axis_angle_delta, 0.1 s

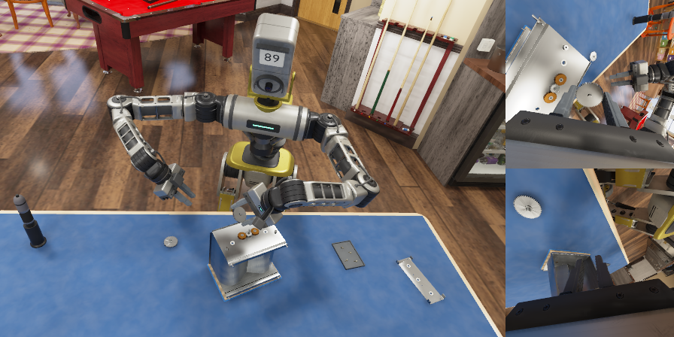R 343 -196 928, -14 63 -76, -97 8 24, 22. L 455 -7 1023, -22 -61 -76, -39 -66 64, 48. Base. Camera 1137 60 1759, -77 -6 -63, -16 98 11

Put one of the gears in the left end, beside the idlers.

right position: -0.8 -3.2 -3.9; rotation: -0.92 -0.32 0.24 14.7
left position: 1.4 -0.5 -1.3; rotation: 0.89 -0.41 -0.21 14.4; gripper: 3.8
base: 0.0 0.0 0.0
